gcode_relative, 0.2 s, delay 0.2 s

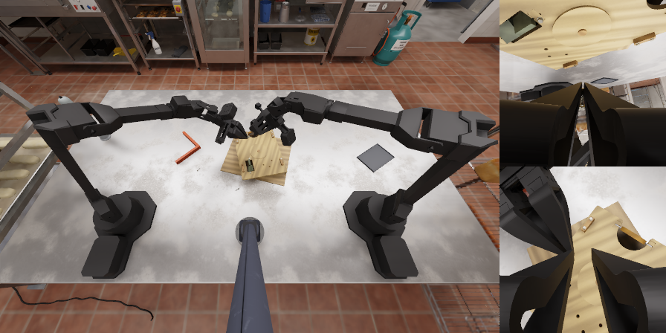R 349 -14 935, 28 49 -82, 78 -62 -10, 15. L 343 17 895, -14 -81 -57, 93 -30 20, 2. Head 0 60. Camera -93 0 1412, 50 0 -87, 0 -100 0

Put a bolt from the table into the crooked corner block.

T1 G91 G1 X0.3 Y0.4 Z-0.4
T2 G91 G1 X4.6 Y-1.7 Z2.0 A-0.8 B1.9 C1.9 S0.0
